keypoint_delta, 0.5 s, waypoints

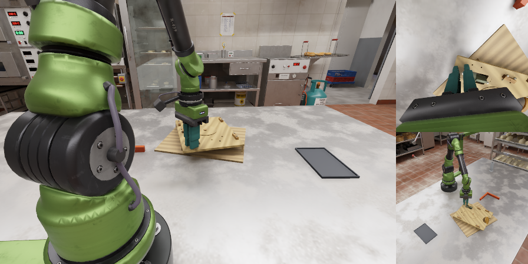R -22 264 485, 0 100 0, -62 0 78, 13. Camera 314, -1 43 90, 100 1 0

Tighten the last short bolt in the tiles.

R502501498509499510493499491
